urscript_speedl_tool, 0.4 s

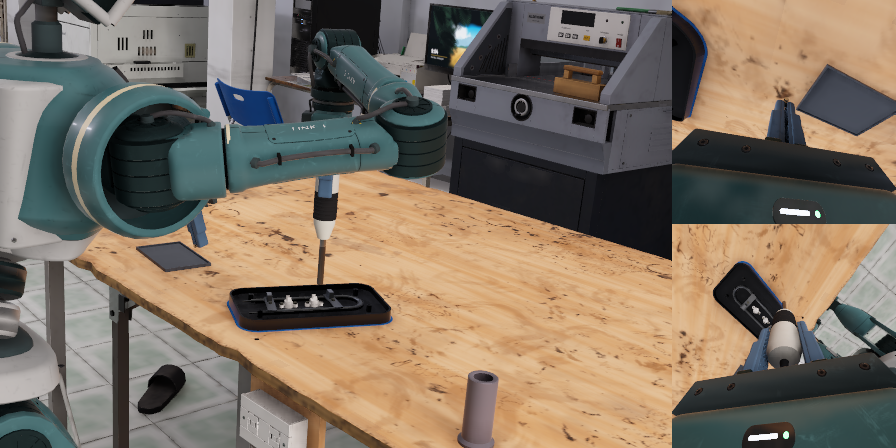R 9 341 1368, 0 100 1, -15 1 -99, 37. L -223 524 1625, 25 97 8, -68 12 72, 2. Base. Camera 592, 2 28 96, 100 -6 0

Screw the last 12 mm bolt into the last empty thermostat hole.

speedl(in_tool([0.006, 0.015, -0.003, 0.00, 0.00, 0.00]), a=5) # right
rq_move(255) # right
speedl(in_tool([0.009, -0.124, 0.014, 0.22, -0.31, 1.51]), a=5) # left
rq_move(249) # left
set_base([0.000, 0.000, 0.000])
